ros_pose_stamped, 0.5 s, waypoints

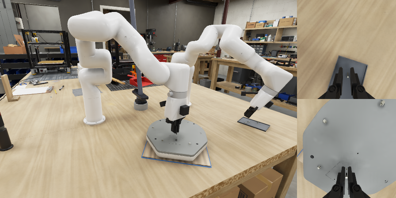R 458 -26 91, 0 0 -100, -15 99 0, 6. L 463 501 65, -33 -24 -91, -56 83 -2, 17. Camera 978 -419 456, -84 41 -34, 43 90 2
right_pose: {position: {x: 0.4576, y: -0.0259, z: 0.0909}, orientation: {x: 0.074, y: -0.997, z: 0.000, w: 0.002}}
right_gripper: {position: 0.0060}
left_pose: {position: {x: 0.4628, y: 0.5009, z: 0.0650}, orientation: {x: 0.286, y: -0.935, z: 0.069, w: 0.197}}
left_gripper: {position: 0.0170}

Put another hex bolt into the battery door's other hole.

right_pose: {position: {x: 0.4577, y: -0.0260, z: 0.0907}, orientation: {x: 0.072, y: -0.997, z: 0.002, w: 0.003}}
right_gripper: {position: 0.0035}
left_pose: {position: {x: 0.4626, y: 0.5033, z: 0.0638}, orientation: {x: 0.299, y: -0.931, z: 0.064, w: 0.198}}
